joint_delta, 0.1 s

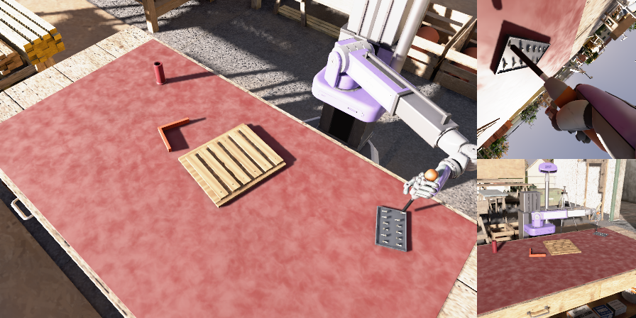R joints -61 95 181 -82 -85 -15, 561 461 162, 50 -86 -1, 85 50 -19, 0, tips 36 65 102, 19 31 74, 6 29 74, -8 26 70, -20 27 71. Torso joints 400. Base. Camera 1391 502 1092, -48 -41 -77, -64 77 0

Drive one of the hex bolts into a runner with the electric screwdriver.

R522528491595534485500t498505497i500500480m500500498r499503484l503500480 B500500500
